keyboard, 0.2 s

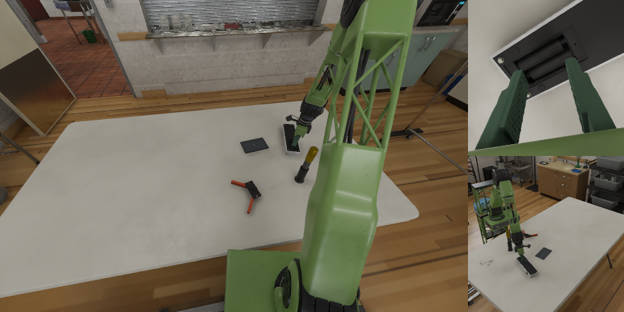R 343 691 729, -8 100 2, 37 1 93, 43. Base. Head 2 48. Camera 747, 0 74 67, 100 0 0

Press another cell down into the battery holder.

> a4 q12 l3
